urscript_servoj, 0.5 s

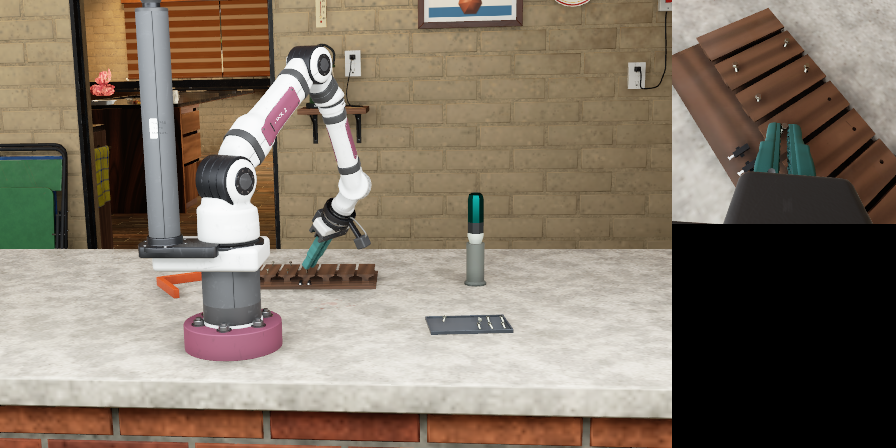R joints 30 46 110 63 47 -162, 437 -76 49, 45 46 -77, 78 -62 8, 6. Camera -1460 -347 487, 98 11 -18, 11 -99 -2
servoj([0.5239, 0.7984, 1.9204, 1.0955, 0.8123, -2.8192])
rq_move(235)

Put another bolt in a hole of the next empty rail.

servoj([0.5232, 0.8246, 1.9094, 1.1145, 0.8074, -2.8402])
rq_move(255)
